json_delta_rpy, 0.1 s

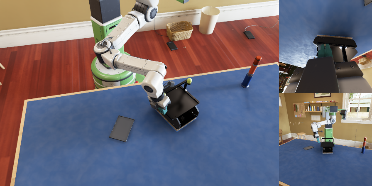R 787 -302 914, 16 26 -95, -98 -8 -18, 5. Base. Camera 1205 -844 1819, -49 44 -75, 67 74 0

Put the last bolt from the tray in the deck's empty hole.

{"arm": {"position": {"x": 8.9, "y": 14.6, "z": 4.4}, "rotation": {"roll": -2.3, "pitch": 2.2, "yaw": 4.4}, "grip": 0.00}}
